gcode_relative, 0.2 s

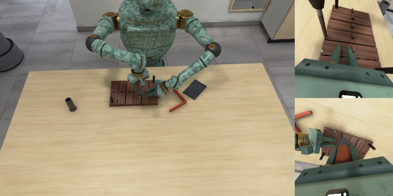R 579 -65 191, 0 -1 -100, 50 -87 1, 34. L 517 -16 41, -7 -80 -60, -100 8 0, 21. Base. Camera 1361 -21 1190, -58 0 -82, 2 100 -1

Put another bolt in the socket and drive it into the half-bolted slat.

T1 G91 G1 X-0.2 Y0.3 Z1.7 A0.0 B0.0 C0.0 S0.0
T2 G91 G1 X0.2 Y0.3 Z-2.1
